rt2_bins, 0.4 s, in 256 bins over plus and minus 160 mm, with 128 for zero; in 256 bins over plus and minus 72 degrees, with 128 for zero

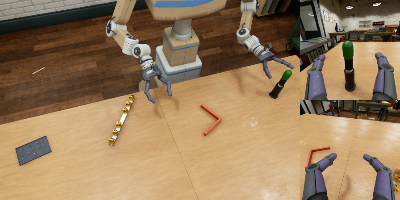R 497 -300 186, 87 16 -47, 18 -98 0, 69, tips 0 -43 146, 0 43 146. L 499 345 164, 99 16 0, 16 -99 0, 126, tips 0 75 146, 0 -74 147. Base. Camera 1153 -562 1131, -56 18 -81, 29 96 1

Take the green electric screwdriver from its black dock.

0 128 128 128 128 128 128 114 128 128 128 128 128 128 154 133 128 128 128 128 0 128 128 128 128 128 128 128 128 128
